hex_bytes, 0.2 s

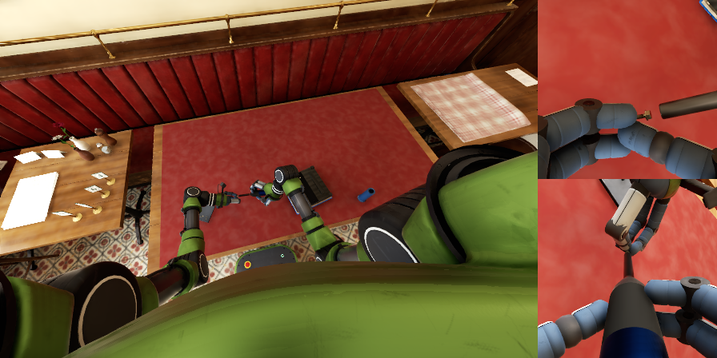R -69 820 325, -76 64 16, -42 -66 62, 19, tips 0 -18 128, 12 19 130, -12 16 129. L -173 911 343, 51 76 40, 83 -31 -46, 0, tips 0 3 128, 12 -3 130, -12 -3 130. Base. Camera 1737, 0 90 44, 100 0 0

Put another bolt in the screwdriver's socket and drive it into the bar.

800800800800800800F7980080080080080080080080080080C81D7F4800800800FFF800800800800800800800800800800800800
